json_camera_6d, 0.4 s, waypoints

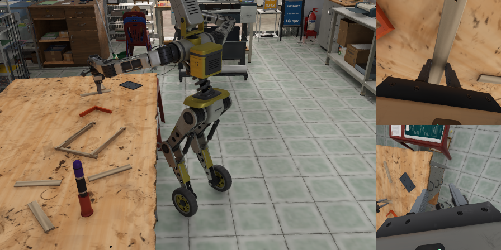R -67 -600 2453, -35 75 56, 85 0 53, 52. L -568 -218 2228, 3 88 48, -37 -44 82, 33. Base. Camera 1664, -2 -88 -47
{"right": {"position": [-0.067, -0.600, 2.453], "rotation": [-0.403, -0.656, 0.638, 0.847, -0.005, 0.531], "gripper": 0.052}, "left": {"position": [-0.568, -0.218, 2.228], "rotation": [-0.929, 0.198, -0.311, -0.368, -0.439, 0.820], "gripper": 0.033}, "base": [0.000, 0.000, 0.000]}

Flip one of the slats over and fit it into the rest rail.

{"right": {"position": [-0.116, -0.569, 2.416], "rotation": [-0.114, -0.360, 0.926, 0.856, 0.438, 0.276], "gripper": 0.052}, "left": {"position": [-0.541, -0.263, 2.218], "rotation": [-0.984, 0.179, 0.012, -0.098, -0.589, 0.802], "gripper": 0.001}, "base": [0.000, 0.000, 0.000]}
